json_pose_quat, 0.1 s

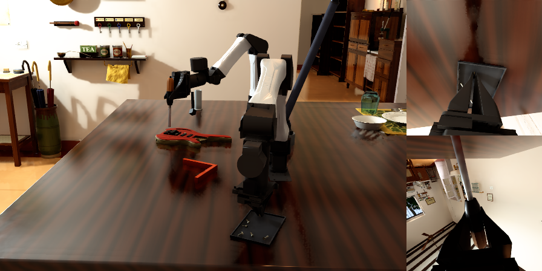R 466 -35 936, 68 73 -8, -73 68 -2, 27. L 149 647 779, 0 2 -100, -90 44 0, 6. Camera 263 1599 1262, 4 -96 -28, -100 -4 1
{"right": {"position": [0.466, -0.035, 0.936], "rotation": [0.626, -0.300, 0.669, 0.265], "gripper": 0.027}, "left": {"position": [0.149, 0.647, 0.779], "rotation": [0.006, -0.527, 0.850, 0.006], "gripper": 0.006}}

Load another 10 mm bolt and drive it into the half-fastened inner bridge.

{"right": {"rotation": [0.626, -0.300, 0.670, 0.264], "gripper": 0.017}, "left": {"position": [0.151, 0.649, 0.790], "rotation": [0.011, -0.484, 0.875, 0.010], "gripper": 0.005}}
